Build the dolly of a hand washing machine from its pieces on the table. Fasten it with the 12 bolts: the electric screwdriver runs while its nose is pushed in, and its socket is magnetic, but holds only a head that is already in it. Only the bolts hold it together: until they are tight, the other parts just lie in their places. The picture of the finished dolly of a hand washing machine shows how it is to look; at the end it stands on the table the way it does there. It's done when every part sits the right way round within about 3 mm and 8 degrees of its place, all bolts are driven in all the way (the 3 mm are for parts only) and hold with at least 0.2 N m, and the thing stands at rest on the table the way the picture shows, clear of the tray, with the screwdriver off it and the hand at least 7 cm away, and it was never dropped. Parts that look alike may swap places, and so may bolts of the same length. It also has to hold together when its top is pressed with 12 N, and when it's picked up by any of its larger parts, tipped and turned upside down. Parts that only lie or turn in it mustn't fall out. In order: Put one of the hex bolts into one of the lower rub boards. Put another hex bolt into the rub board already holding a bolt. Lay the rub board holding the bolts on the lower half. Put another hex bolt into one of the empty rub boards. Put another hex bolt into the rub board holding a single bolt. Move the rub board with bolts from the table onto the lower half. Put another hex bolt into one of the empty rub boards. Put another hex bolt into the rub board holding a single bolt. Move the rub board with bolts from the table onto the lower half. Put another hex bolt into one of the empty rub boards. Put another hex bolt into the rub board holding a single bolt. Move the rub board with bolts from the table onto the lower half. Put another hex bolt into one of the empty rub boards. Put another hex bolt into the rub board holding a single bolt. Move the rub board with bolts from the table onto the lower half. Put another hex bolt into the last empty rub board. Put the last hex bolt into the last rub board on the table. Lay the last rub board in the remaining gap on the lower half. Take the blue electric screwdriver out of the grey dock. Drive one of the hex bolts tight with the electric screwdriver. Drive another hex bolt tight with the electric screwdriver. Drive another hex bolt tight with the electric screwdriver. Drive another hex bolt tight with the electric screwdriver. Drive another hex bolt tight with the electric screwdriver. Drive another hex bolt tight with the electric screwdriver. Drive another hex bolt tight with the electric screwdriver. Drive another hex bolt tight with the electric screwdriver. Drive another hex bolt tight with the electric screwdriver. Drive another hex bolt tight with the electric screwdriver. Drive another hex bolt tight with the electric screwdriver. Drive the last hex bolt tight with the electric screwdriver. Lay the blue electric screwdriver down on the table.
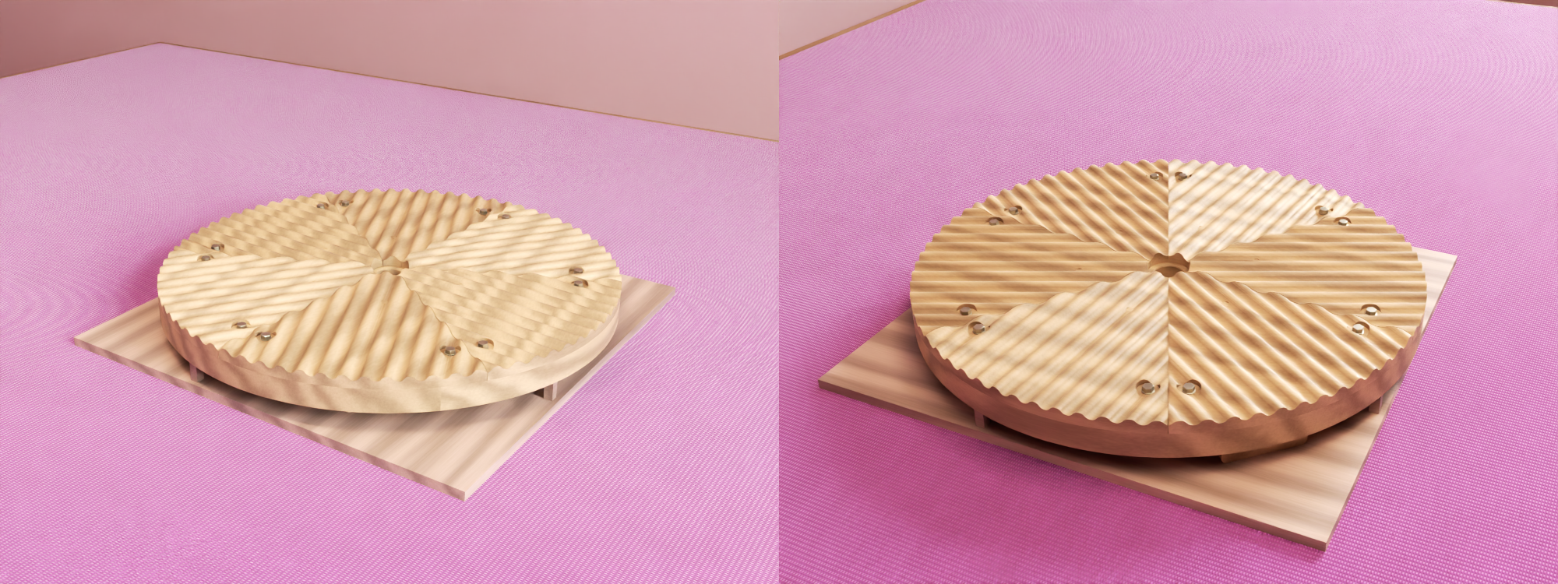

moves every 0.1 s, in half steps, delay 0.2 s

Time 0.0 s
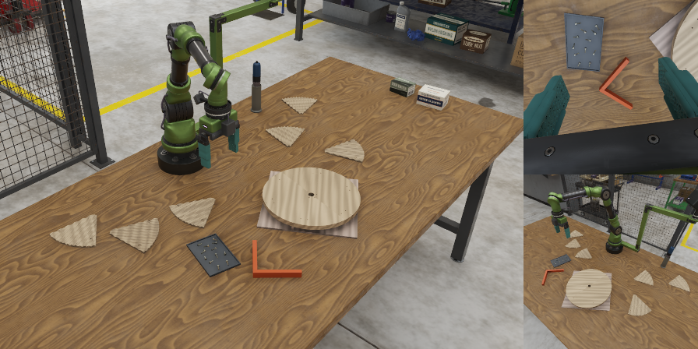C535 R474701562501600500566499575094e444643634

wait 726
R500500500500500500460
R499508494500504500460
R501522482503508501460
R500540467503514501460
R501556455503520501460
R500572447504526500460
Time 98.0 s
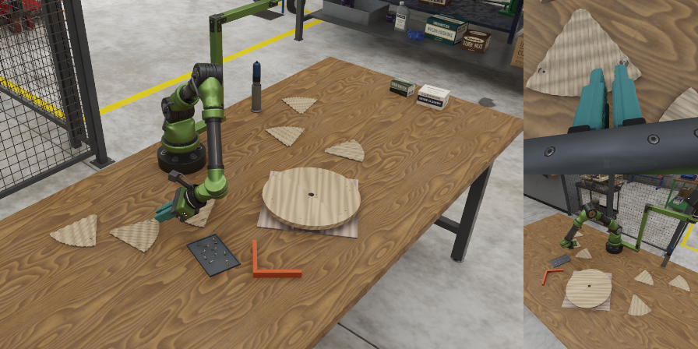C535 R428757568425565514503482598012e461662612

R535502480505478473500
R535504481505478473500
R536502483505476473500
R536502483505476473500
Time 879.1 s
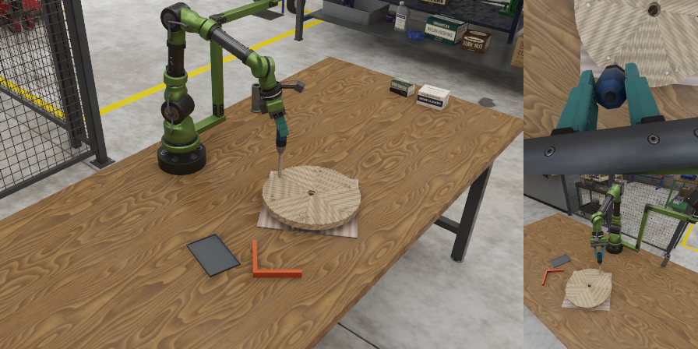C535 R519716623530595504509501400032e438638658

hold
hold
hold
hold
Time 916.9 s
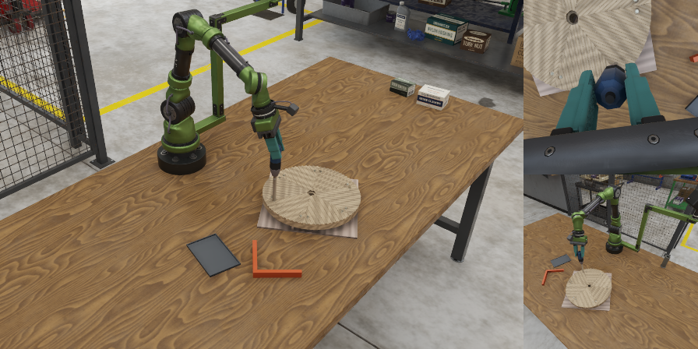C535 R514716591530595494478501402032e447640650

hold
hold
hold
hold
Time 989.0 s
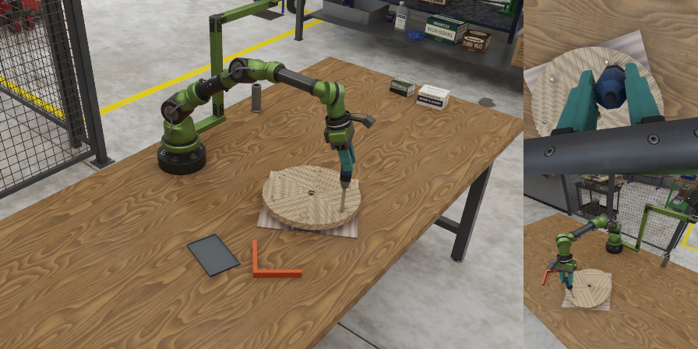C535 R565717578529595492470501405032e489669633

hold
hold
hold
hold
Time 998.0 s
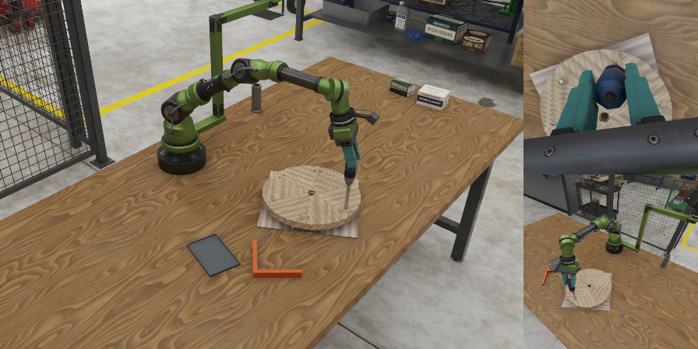C535 R568717582530595492470501405032e490670635

hold
hold
hold
R502514499
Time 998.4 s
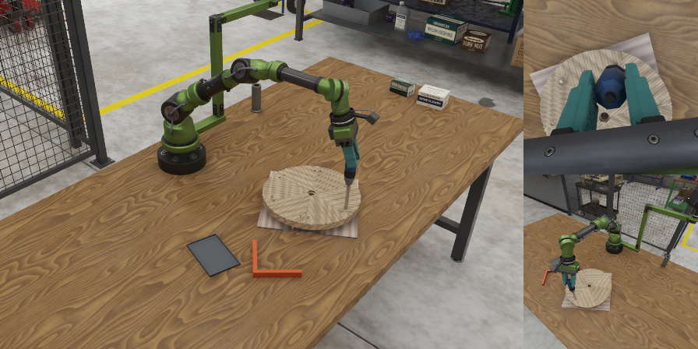C535 R568717582530595492470501405032e490670635

hold
R500514500
hold
R500514500
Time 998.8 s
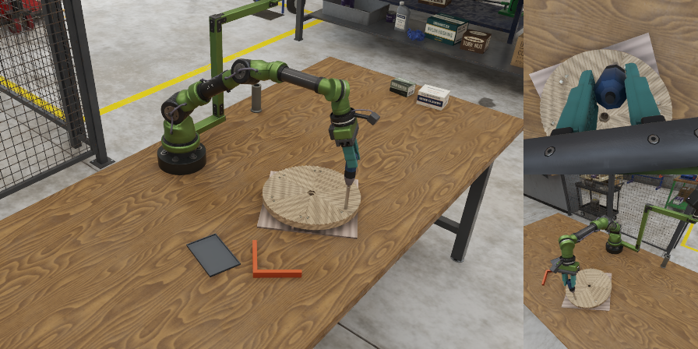C535 R568717582530595492470501405032e490670635

hold
hold
R500516500
hold
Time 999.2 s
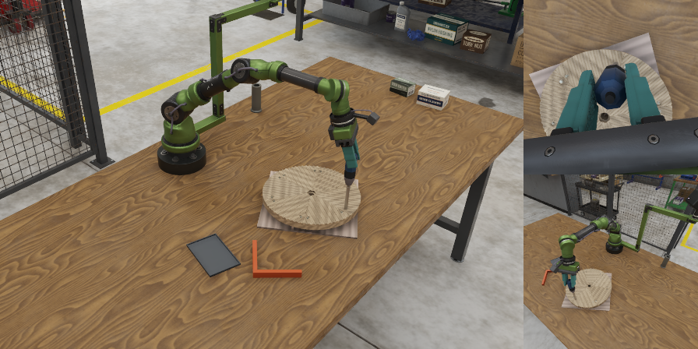C535 R568717582530595492470501405032e490670635

R502514499
hold
R500514500
hold
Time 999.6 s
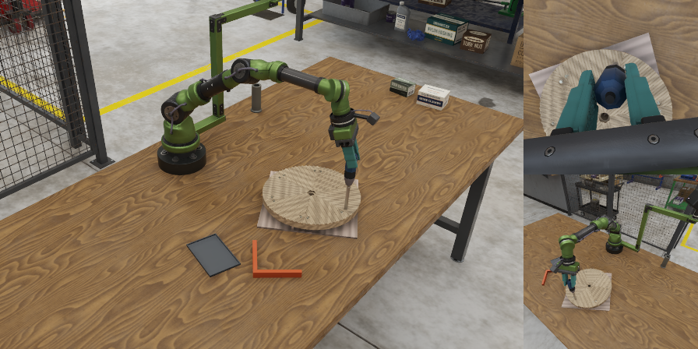C535 R568717582529595492470501405032e491670635

hold
hold
hold
hold
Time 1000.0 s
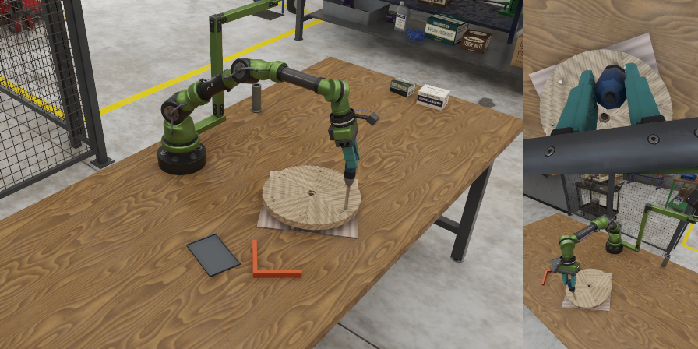C535 R568717582530595492470501405032e490670635

R500514500
hold
hold
hold
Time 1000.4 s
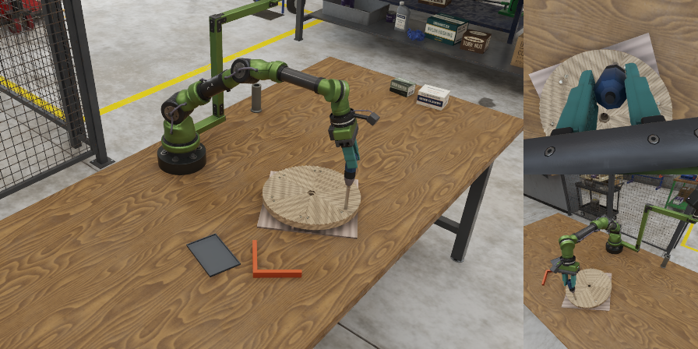C535 R568717582530595492470501405032e490670635

R500516500
hold
hold
hold
hold
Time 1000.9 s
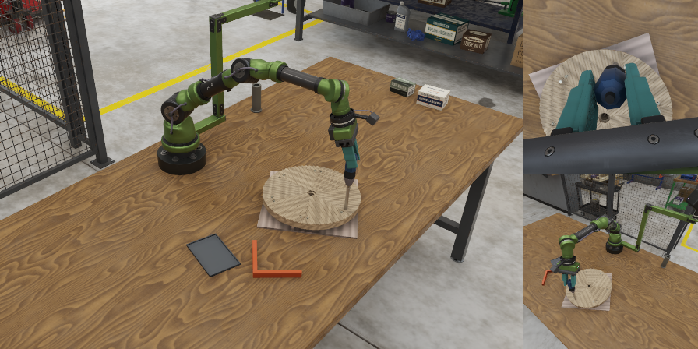C535 R568717582530595492470501405032e490670635

hold
hold
hold
hold
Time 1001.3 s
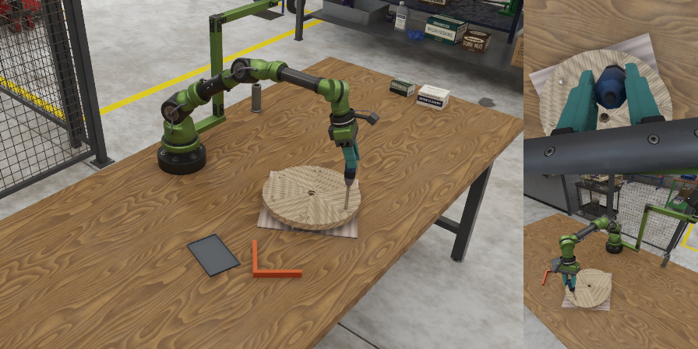C535 R568717582530595492470501405032e490670635

hold
hold
hold
hold
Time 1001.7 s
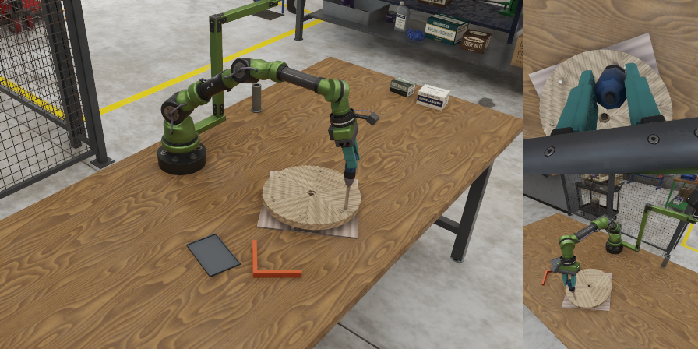C535 R568717582530595492470501405032e490670635

hold
hold
hold
hold
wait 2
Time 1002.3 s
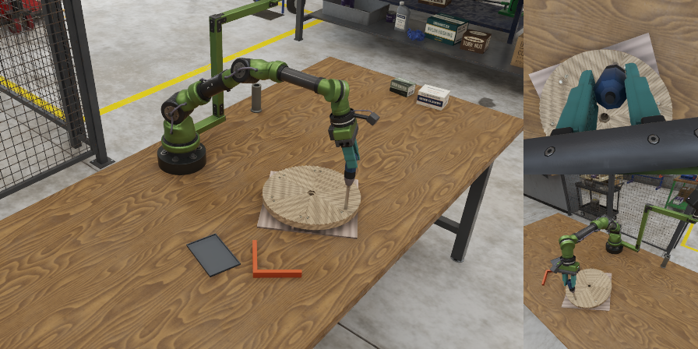C535 R568717582530595492470501405032e490670635

hold
hold
hold
hold
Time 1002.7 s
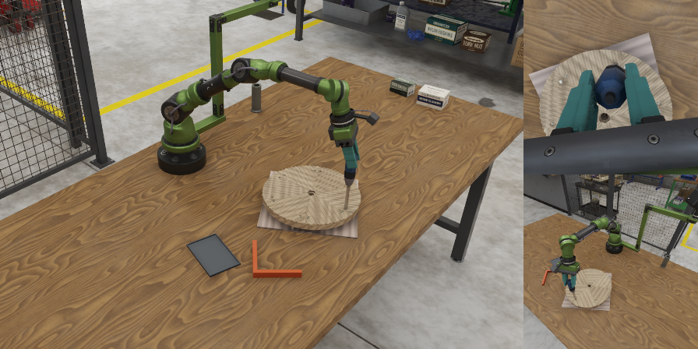C535 R568717582530595492470501405032e490670635

hold
hold
hold
hold
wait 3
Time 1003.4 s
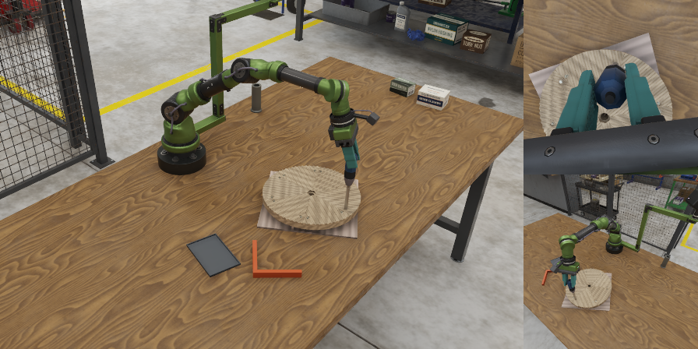C535 R568717582530595492470501405032e490670635

hold
hold
hold
hold
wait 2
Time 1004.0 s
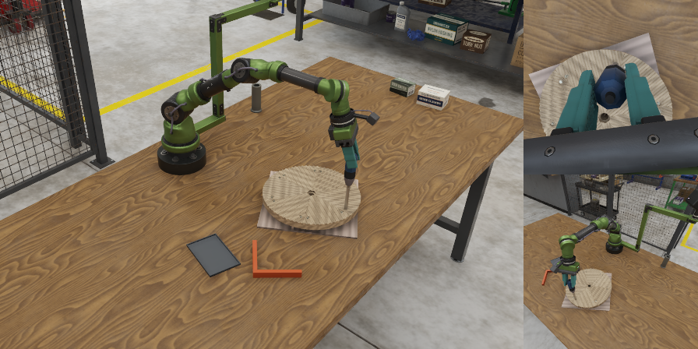C535 R568717582530595492470501405032e490670635

R500508500
R499496498
R500484500
R500472504501498502500
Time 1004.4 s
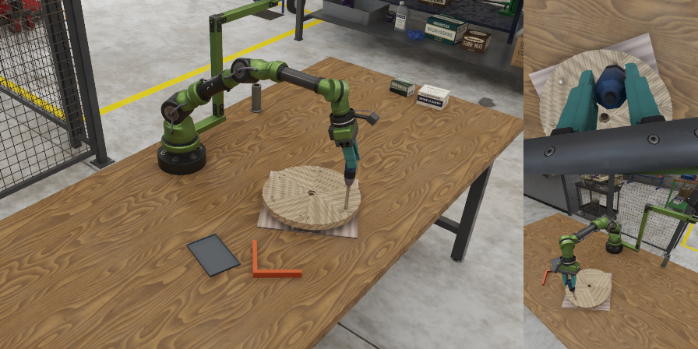C535 R568717582530595492470501405032e490670635

R501464522500494500500
R504480547500490500500
R508494569500486500500
R507500578500484500500
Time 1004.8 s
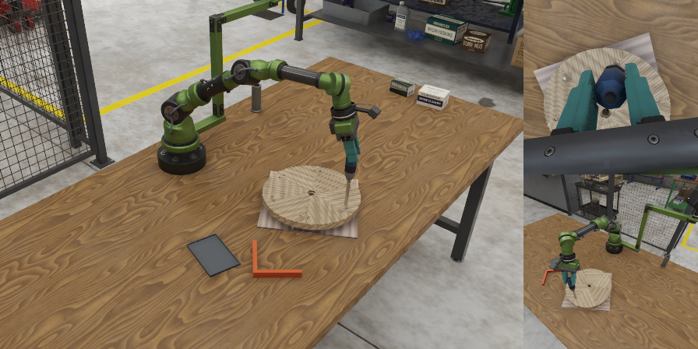C535 R568712585530595493473501404032e490668637

R508502574500484500500
R506500566500484500500
R505500553500488500500
R504498538501492502500
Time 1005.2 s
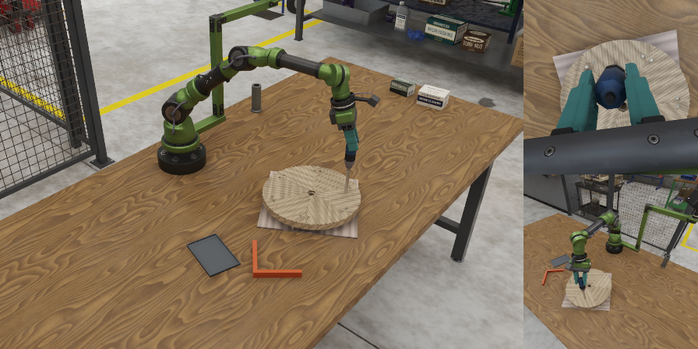C535 R570712601530595496484501401032e487662646

R503498525501494502500
hold
hold
hold
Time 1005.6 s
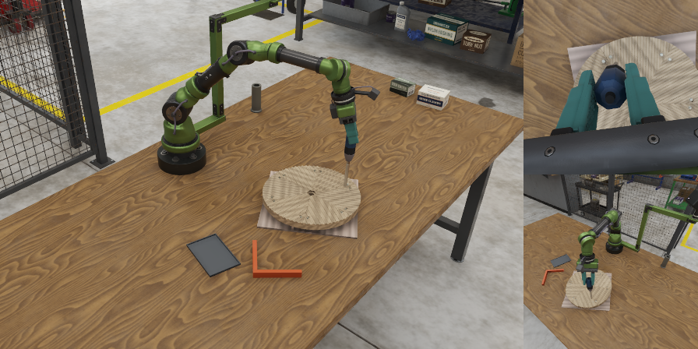C535 R571712608530595498490501400032e487661648

hold
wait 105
R507500501
R515502504
R520504506
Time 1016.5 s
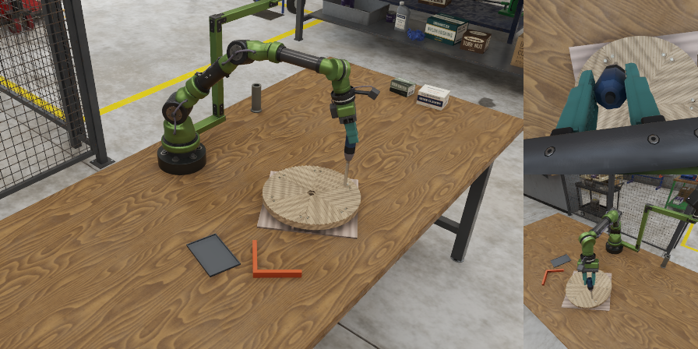C535 R572712608530595498490501400032e487661648

R520504506
R512502503
hold
hold
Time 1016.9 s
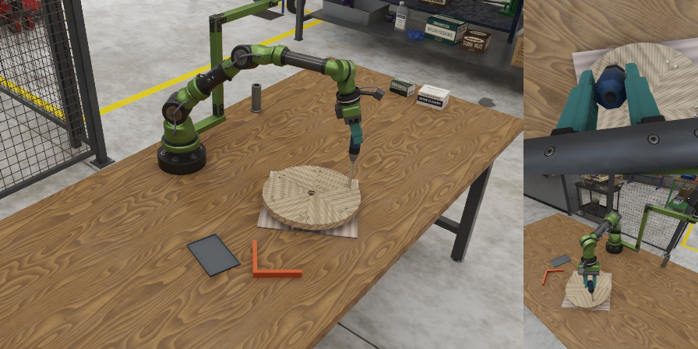C535 R575713609530595498490501400032e490665647

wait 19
R500502500
R500504500
R500504500
R500502500
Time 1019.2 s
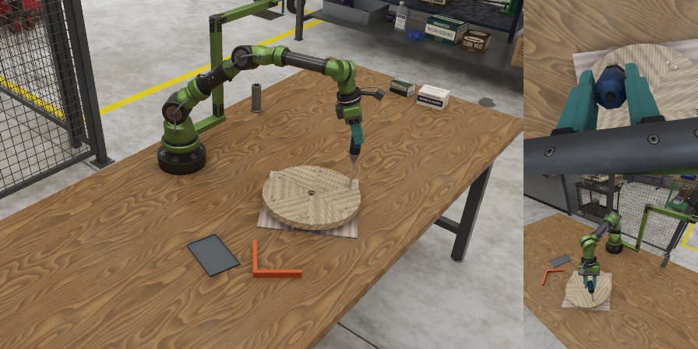C535 R575714609530595498490501400032e490665647

R499502498
R500500496
R500500496
R498502496
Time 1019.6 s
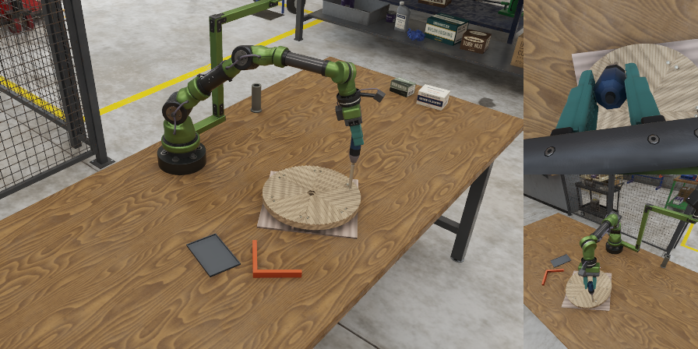C535 R575715609530595498490501400032e490665647

R500502500
R500504500
R500504500
R500506500
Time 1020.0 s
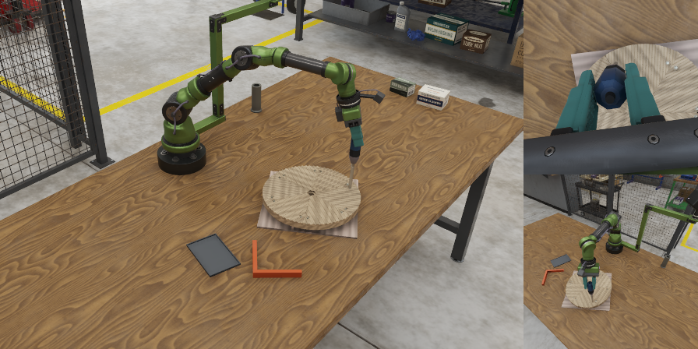C535 R575715609530595498490501400032e490665647

R501510502
hold
R500508500
hold
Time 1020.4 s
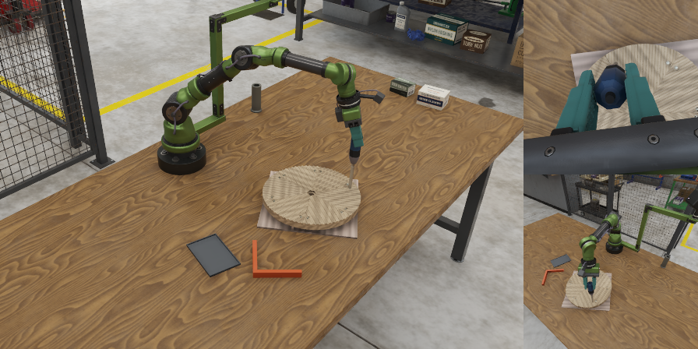C535 R575715609530595498490501400032e490665647

hold
hold
hold
hold
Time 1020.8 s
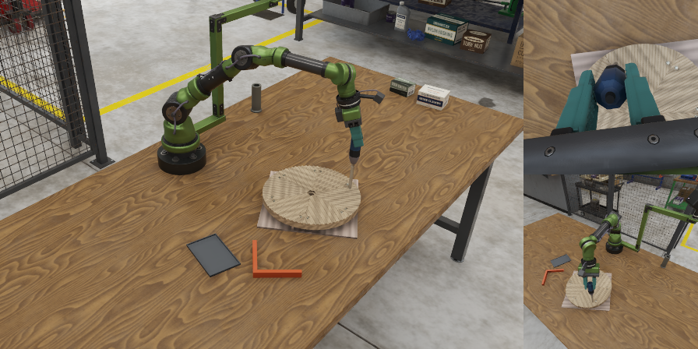C535 R575715609530595498490501400032e490665647

hold
hold
hold
hold
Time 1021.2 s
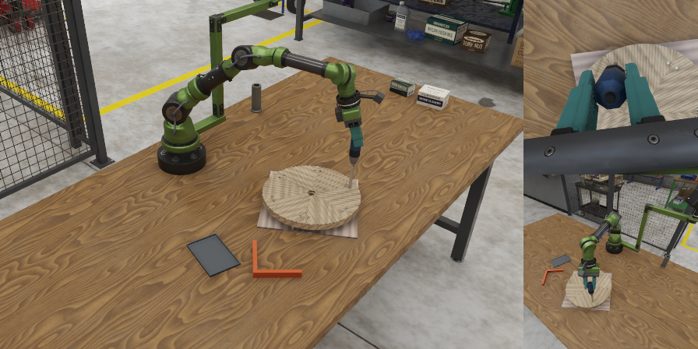C535 R575716609530595498490501400032e490665647

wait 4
R500504500
R500498500
R500494500
R500492500
R500490500
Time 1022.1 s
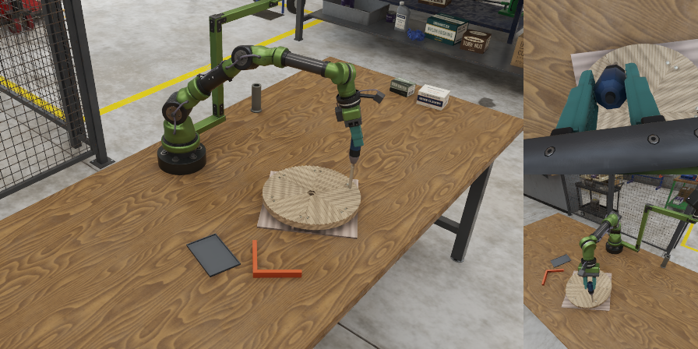C535 R575715609530595498490501400032e490665647

hold
hold
hold
hold
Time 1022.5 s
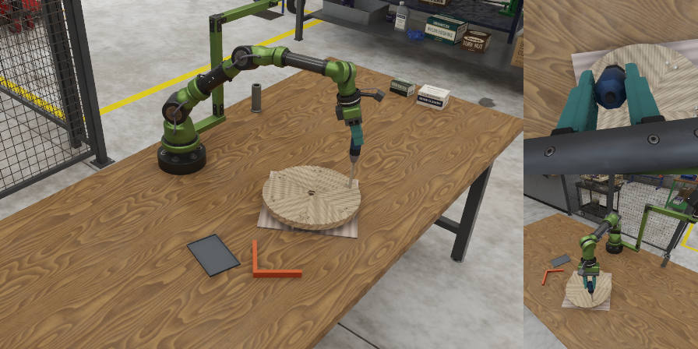C535 R575714609530595498490501400032e490665647

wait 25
R498500501
R498502501
R500502500
R501500497
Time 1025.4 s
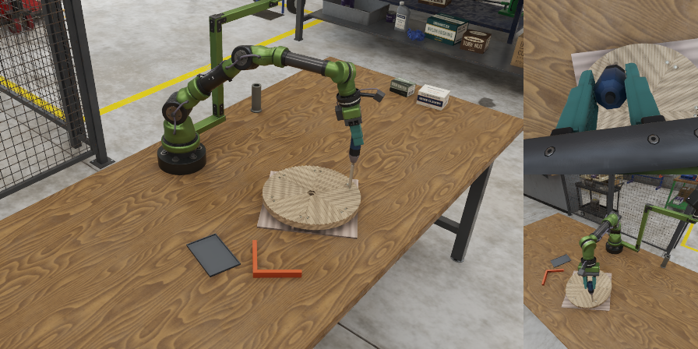C535 R575715609530595498490501400032e490664647

hold
R499502498
hold
R500502500
